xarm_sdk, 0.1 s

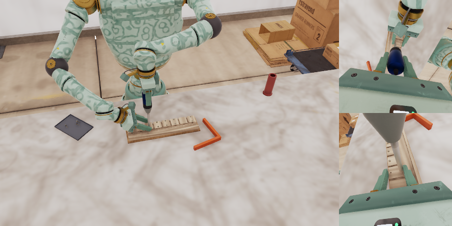R 472 -59 792, -1 81 -58, 100 1 0, 40. L 486 -54 952, 0 -1 -100, -100 -1 0, 37. Base. Camera 1365 -165 1711, -71 16 -69, 22 98 0
right.set_servo_cartesian([471.8, -58.7, 792.1, -180.0, -54.2, 90.5])
right.set_gripper_position(309)
left.set_servo_cartesian([486.3, -53.5, 951.9, 179.9, -0.8, -89.5])
left.set_gripper_position(287)
base.move(0.0, 0.0, 0.0)

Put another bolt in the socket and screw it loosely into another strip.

right.set_servo_cartesian([471.4, -58.5, 791.9, -179.9, -54.3, 90.5])
right.set_gripper_position(232)
left.set_servo_cartesian([486.0, -53.3, 954.9, 179.9, -1.3, -89.5])
left.set_gripper_position(208)
